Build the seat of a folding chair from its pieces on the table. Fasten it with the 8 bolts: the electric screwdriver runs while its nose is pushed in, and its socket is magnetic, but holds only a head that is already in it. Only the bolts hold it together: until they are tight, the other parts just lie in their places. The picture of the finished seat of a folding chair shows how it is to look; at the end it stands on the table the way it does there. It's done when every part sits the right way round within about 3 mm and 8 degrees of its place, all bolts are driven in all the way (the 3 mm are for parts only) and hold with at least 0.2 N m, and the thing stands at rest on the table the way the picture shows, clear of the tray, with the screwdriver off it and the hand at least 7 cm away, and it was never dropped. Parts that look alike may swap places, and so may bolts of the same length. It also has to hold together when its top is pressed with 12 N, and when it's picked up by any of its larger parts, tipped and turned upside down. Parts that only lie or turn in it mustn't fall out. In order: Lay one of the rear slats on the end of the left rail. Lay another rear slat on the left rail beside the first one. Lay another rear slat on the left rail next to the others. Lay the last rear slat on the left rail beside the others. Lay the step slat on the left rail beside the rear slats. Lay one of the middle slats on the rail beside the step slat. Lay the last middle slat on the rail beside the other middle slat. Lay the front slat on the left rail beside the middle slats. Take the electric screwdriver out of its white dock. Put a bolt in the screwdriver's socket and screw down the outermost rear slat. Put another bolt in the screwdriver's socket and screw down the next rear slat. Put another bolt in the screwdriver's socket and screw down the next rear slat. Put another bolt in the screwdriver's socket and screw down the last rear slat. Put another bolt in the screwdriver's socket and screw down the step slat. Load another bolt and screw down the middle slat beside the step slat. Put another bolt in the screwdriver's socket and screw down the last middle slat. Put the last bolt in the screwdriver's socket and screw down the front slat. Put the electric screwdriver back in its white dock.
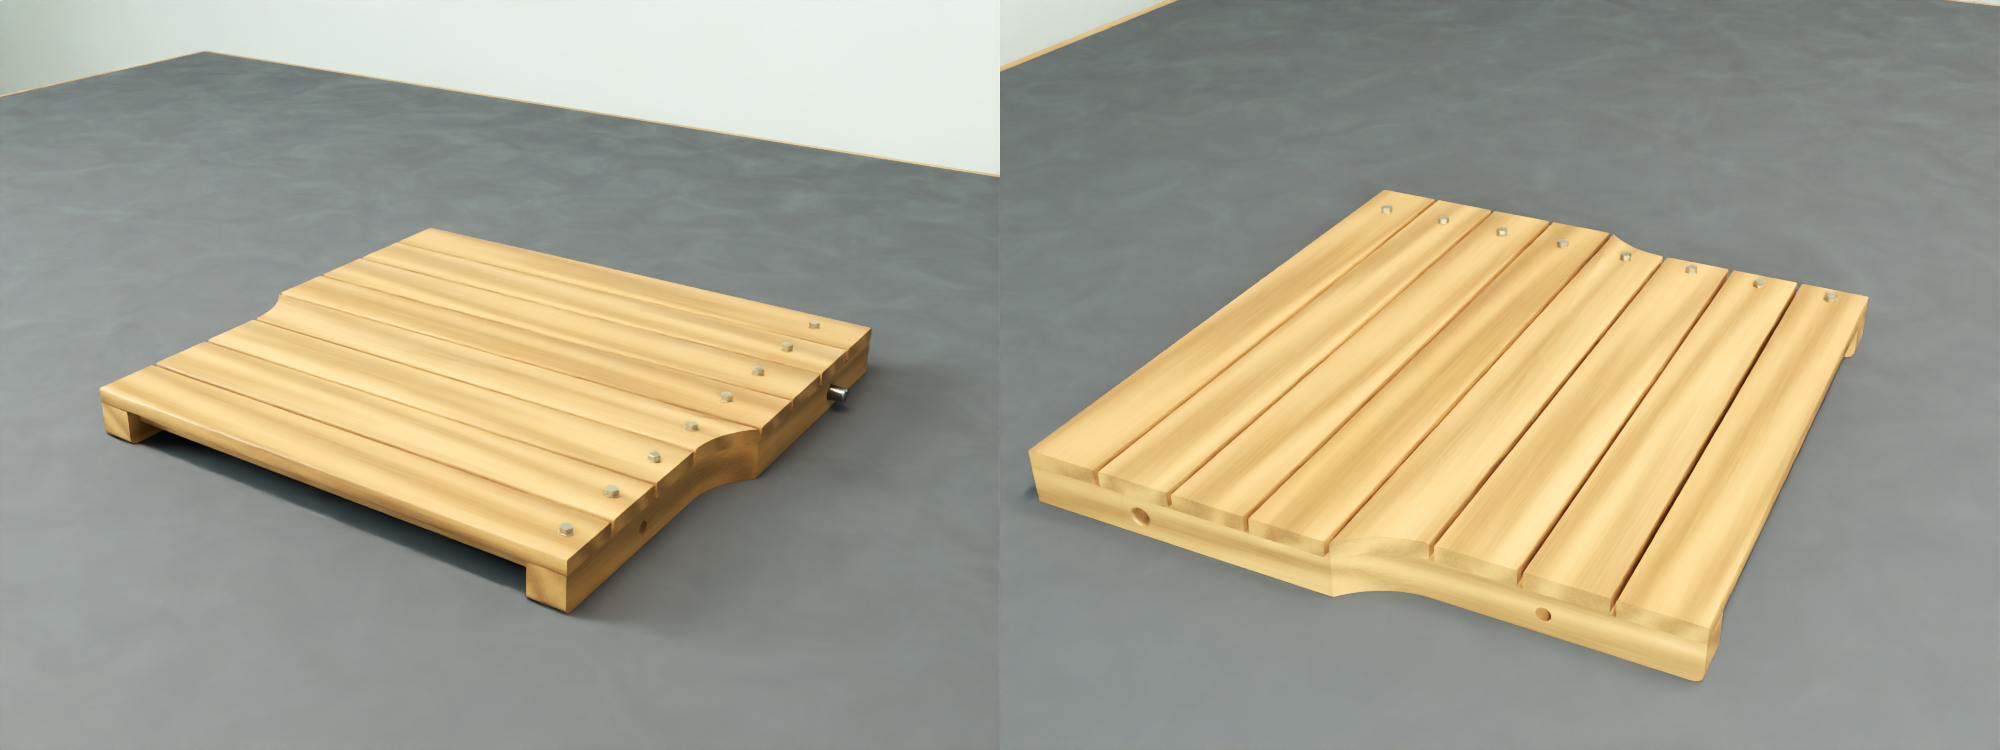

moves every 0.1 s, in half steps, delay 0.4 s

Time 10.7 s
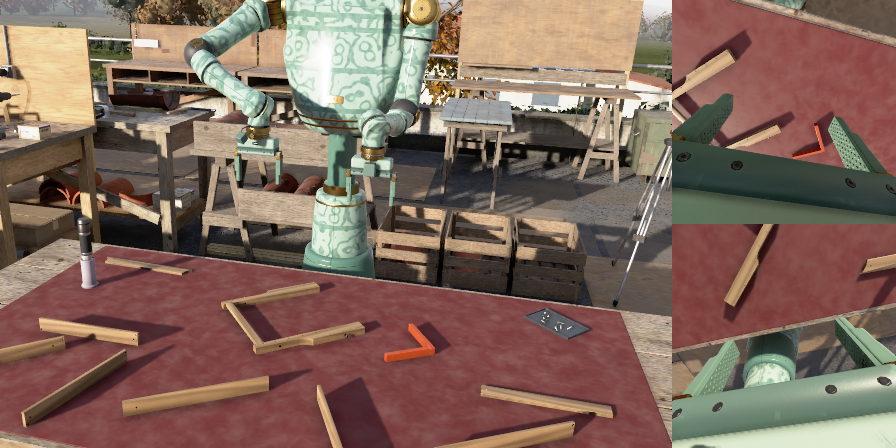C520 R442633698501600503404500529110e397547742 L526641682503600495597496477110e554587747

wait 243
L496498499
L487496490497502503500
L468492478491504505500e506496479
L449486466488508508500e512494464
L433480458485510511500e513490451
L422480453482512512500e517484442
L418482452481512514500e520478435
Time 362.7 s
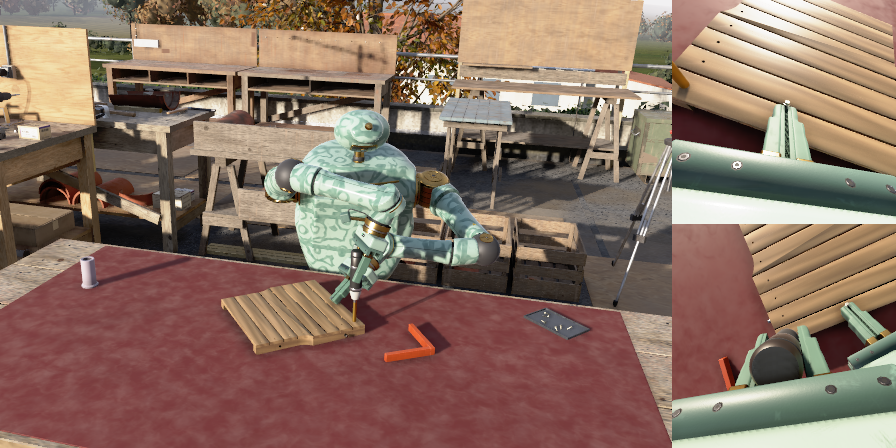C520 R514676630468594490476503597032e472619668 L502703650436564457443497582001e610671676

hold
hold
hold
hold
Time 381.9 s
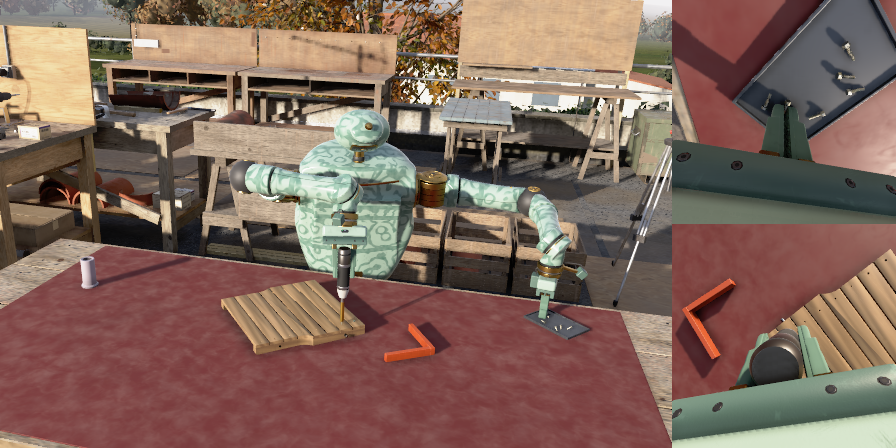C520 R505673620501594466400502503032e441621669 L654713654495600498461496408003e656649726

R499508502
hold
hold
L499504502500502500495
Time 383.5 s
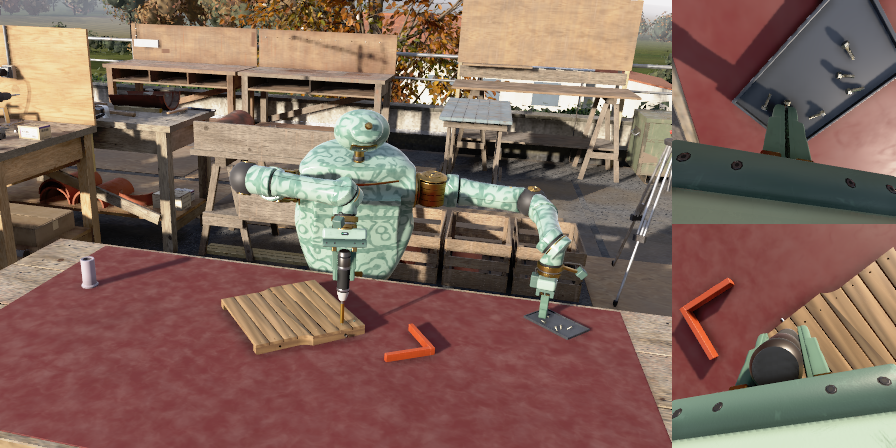C520 R505674620501594465400502503032e441621668 L654713654495600497460496408001e656649726

hold
hold
hold
hold
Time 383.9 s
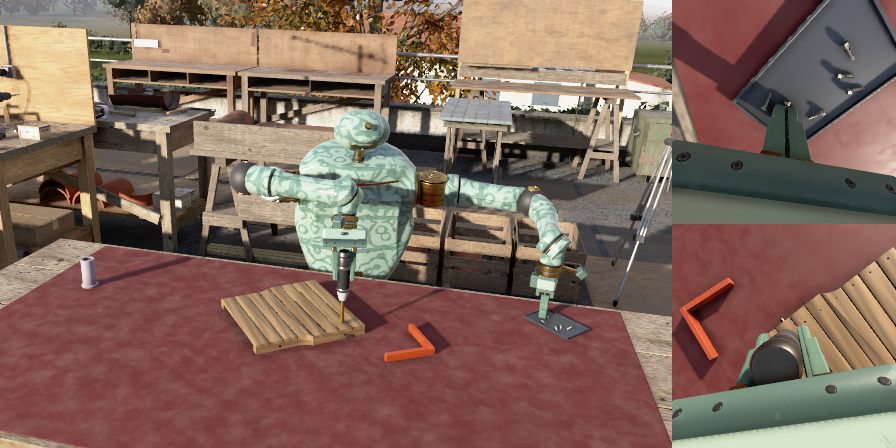C520 R505675620501594465400502503032e441621668 L654713654495600497460496408001e656649726

hold
L499498502
R499506502 L499486502
R499508502 L494472500500502500500
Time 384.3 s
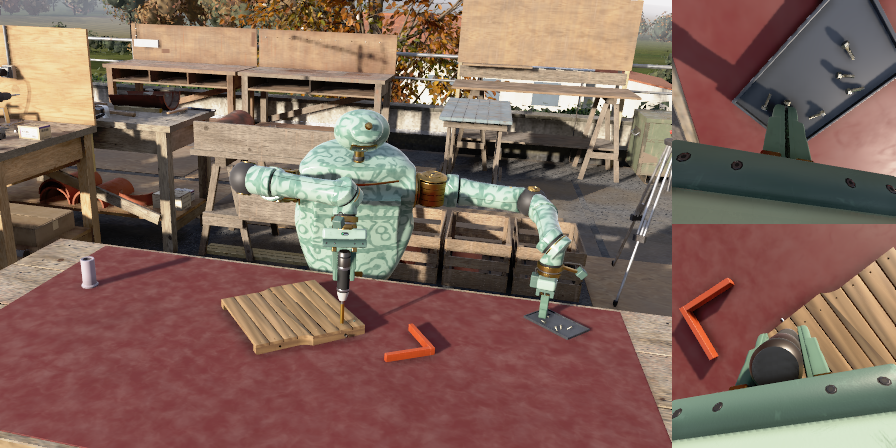C520 R505675620501594465400502503032e441621668 L654713654495600497460496408001e656649726

L481462499499506502500
R500510500 L460464497496516505500
L433476495492528510500
L410488494488536513500e500492500
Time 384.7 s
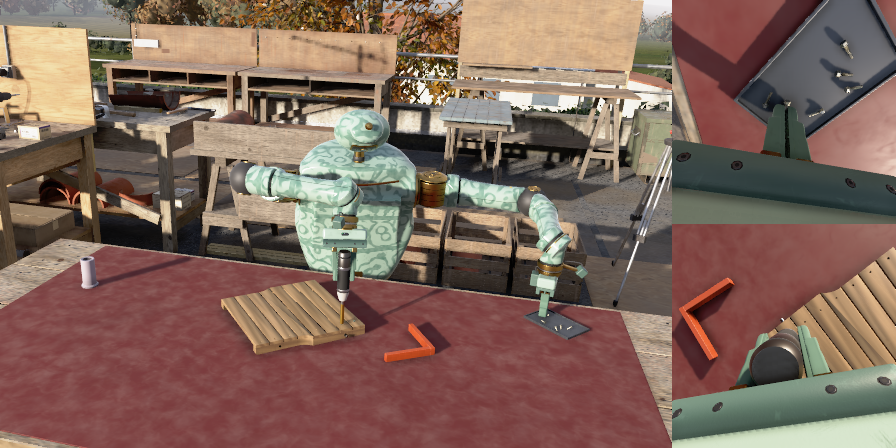C520 R506675620501594465400502503032e441621668 L653710654495600497460496409001e656649726

L399494494486542514500
R498508499 L395496492484544513500
L395498492484544513500
L396496490482542512500
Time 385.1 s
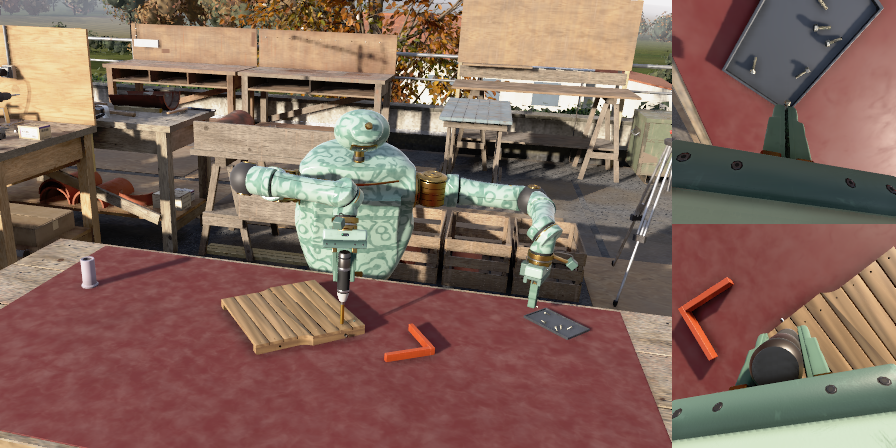C520 R506675620500594466400502503032e441622668 L637704652487599492440486421001e656647726

L394496490480542511500
L392496489479544509500
L392492489477542508500e489500468
R499508502 L393492491475542507500
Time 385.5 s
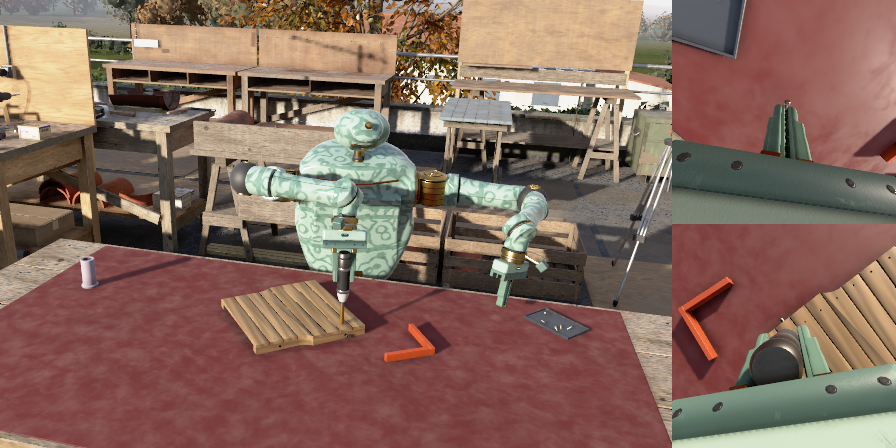C520 R505675620501594466400502503032e441622668 L617704650477596487422473443001e656648724

L393494493474542507500
L393498493474540507500
R499508502 L393498493474540507500
L393498493473540504500e473512448
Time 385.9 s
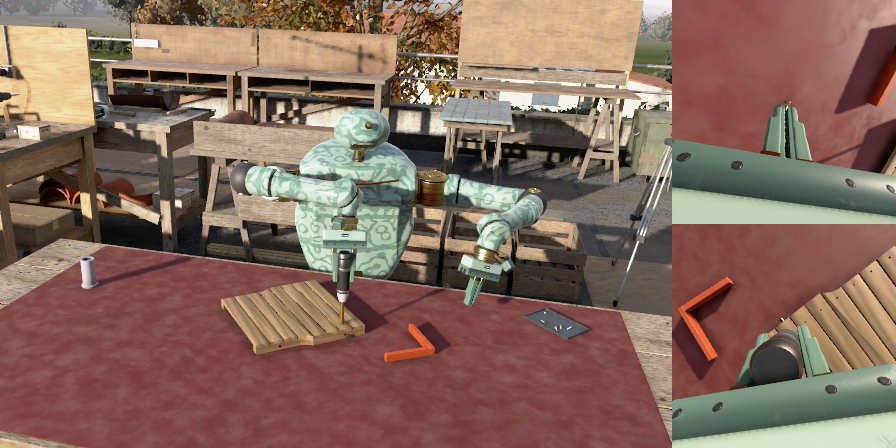C520 R505675620501594466400502503032e441622668 L593702647467592480410462476001e653649717

L393496493469538502500
L392494491469536502500
L392492491469536502500
L392492491465536501500
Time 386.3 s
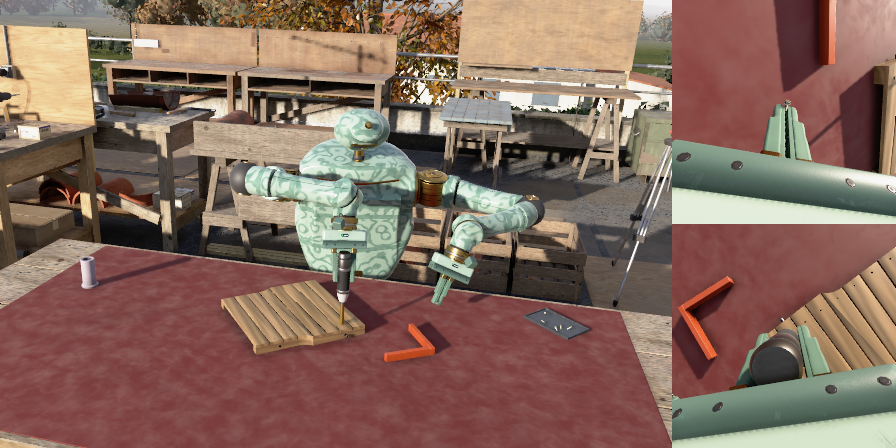C520 R506675620501594465400502502032e441622668 L569702645457586474410458512001e648652706

L393496491465534501500
L395496492464534498500e441526444
L397496493464532498500
L397496493464530498500
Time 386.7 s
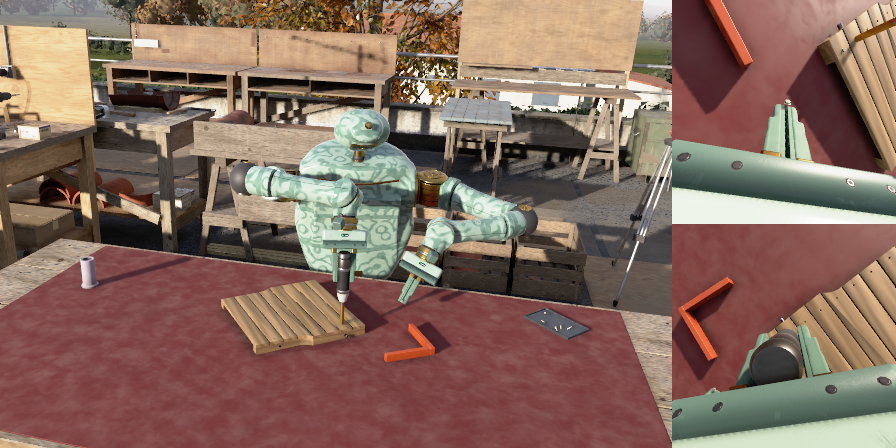C520 R505675620501594465400502503032e441622668 L545700643448579468418465546001e638657693

L402496493464528498500
L416502494468524498500
L441512496477516499500
L467518497487510499500
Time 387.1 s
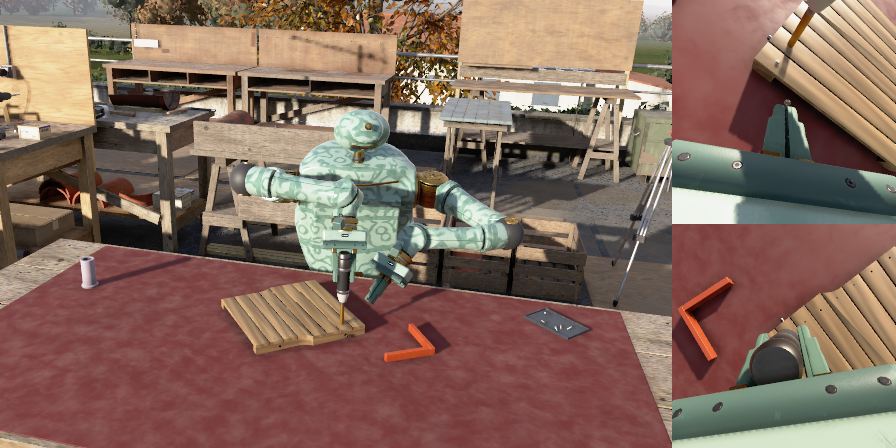C520 R505675620501594465400502503032e441622668 L519699641440570461434485574001e624663681

L486520498496504500500
L496518500
L500514500
L501508498
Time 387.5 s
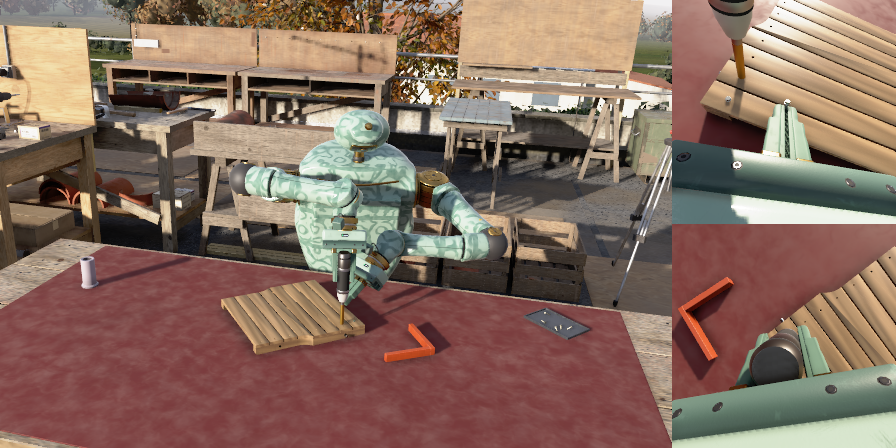C520 R505675620501594465400502503032e441622668 L507700640436565458443497582001e615668677

L502506501
hold
hold
L500506500501500498500
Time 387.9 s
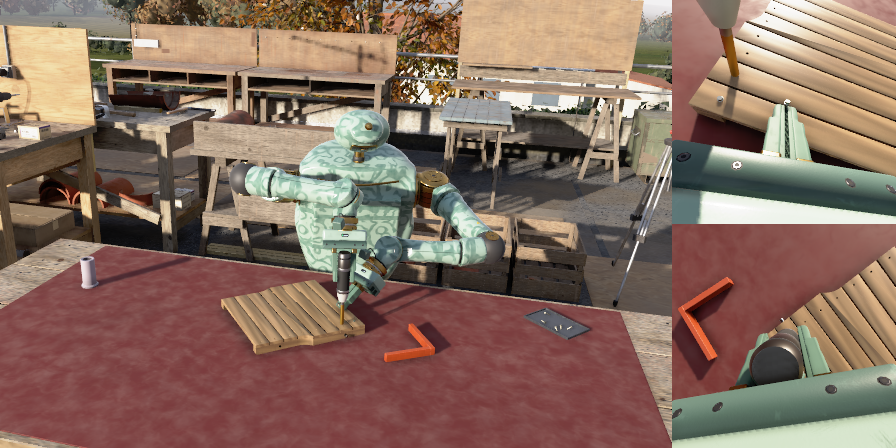C520 R505675620501594465400502503032e441622668 L507703640436564458443497582001e614670677

hold
hold
hold
hold
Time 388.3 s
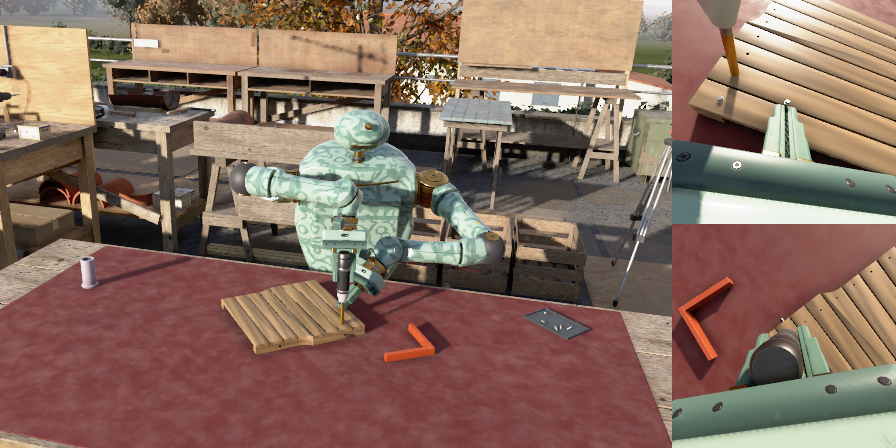C520 R505675620501594465400502503032e441622668 L507703640436564458443497582001e614670678

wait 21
R500506500
R499500502
R499492502
R499482502
R495470502503500497500
R486460507507502492500 L502504501
R470464510513506484500 L502502501
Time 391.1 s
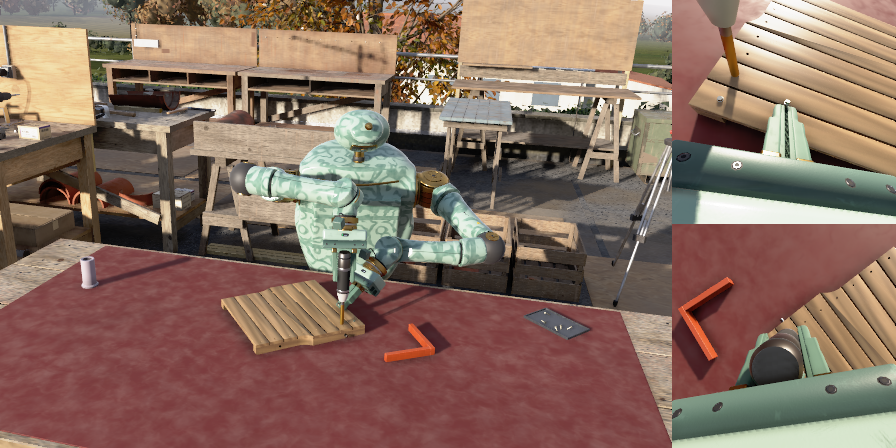C520 R506675620501594465400502503032e441621668 L507703640436564458443497582001e614670678

R454470512522510472500 L500496500
R443478518528514464500 L500492500
R439486523533514461500 L499486502
R445492523531512465500 L499486502
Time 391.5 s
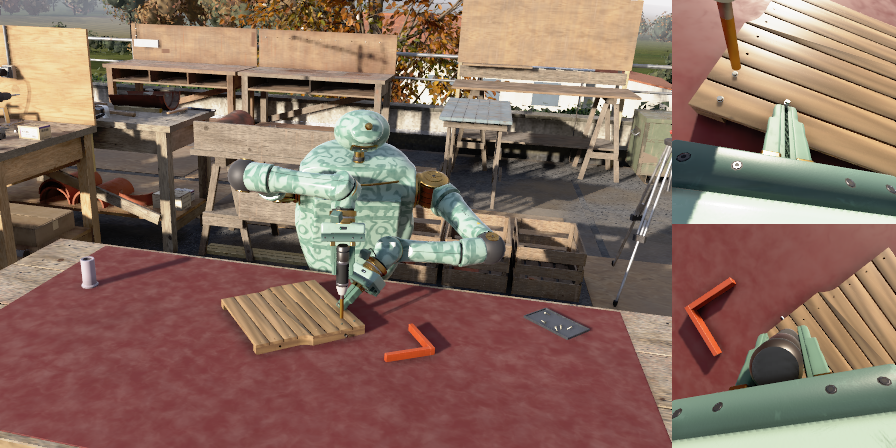C520 R503669621505595470400506504032e436620670 L507703640436564458443497582001e614670678

R459498520523510475500 L500490500
R477504514515508484500
R492508510507504492500
R500506506
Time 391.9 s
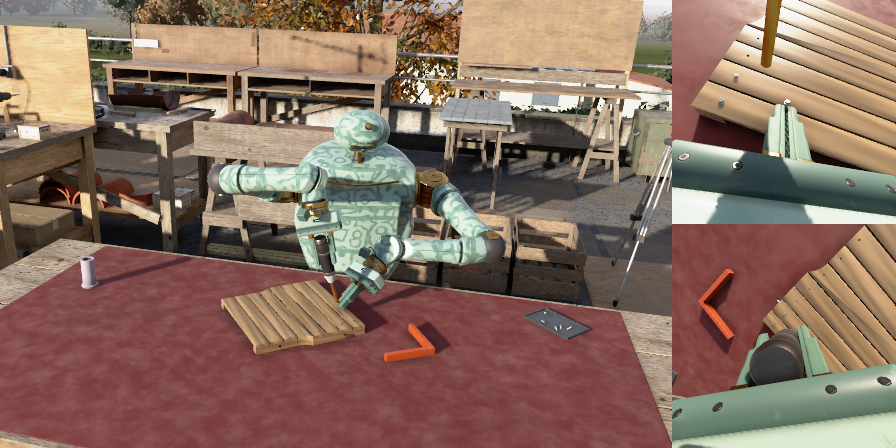C520 R490666626531595491407532519032e420627675 L507701640436564458443497582001e614668677

R501502503
L501498503
hold
hold
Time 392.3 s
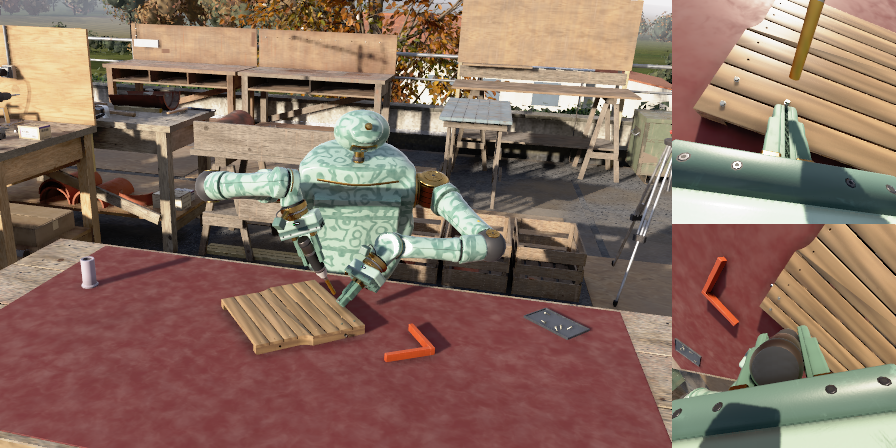C520 R487668628538593497411537525032e415631677 L507700640436564458443497582001e614668677

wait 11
R501498503
R504504506
R508510507
R510516508
R510516508502502501500
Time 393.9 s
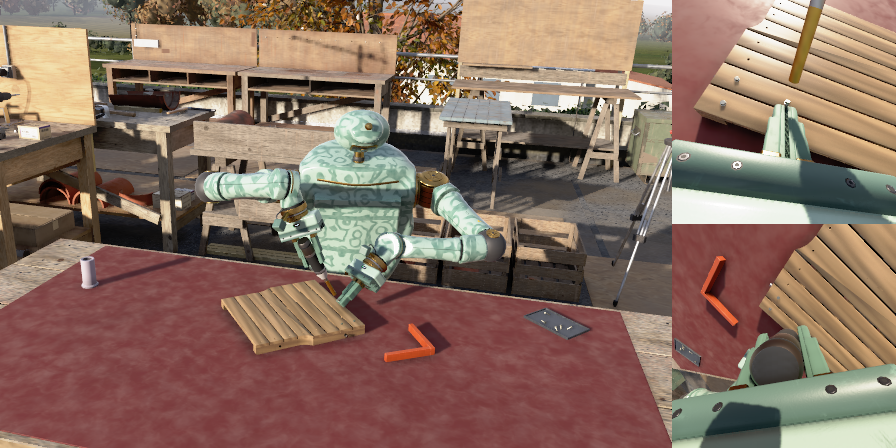C520 R487668628537593497411537525032e416631677 L507700640436564458443497582001e614668677

R506512507506508502500
R502508505512520507500
R499504504520540515500
R499500504525552519500
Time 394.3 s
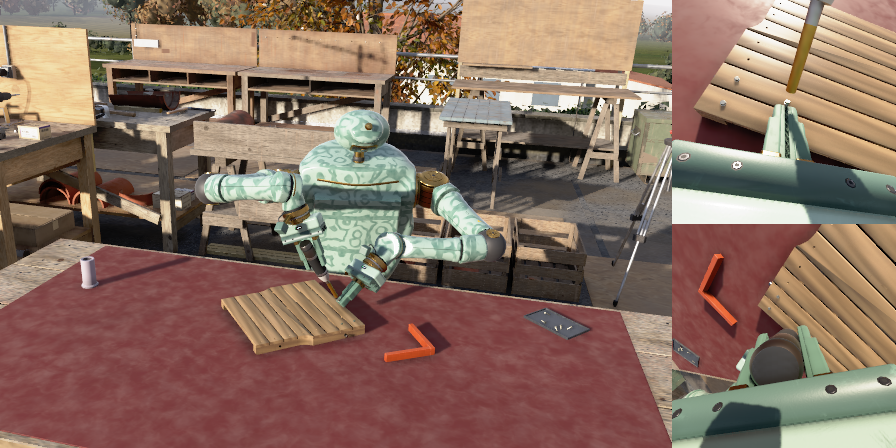C520 R489672629537593497411537525032e416633677 L507700640436564458443497582001e614668677

R498500506529558520500
R498500506529560520500
R498498506529558520500
R497498507529558520500
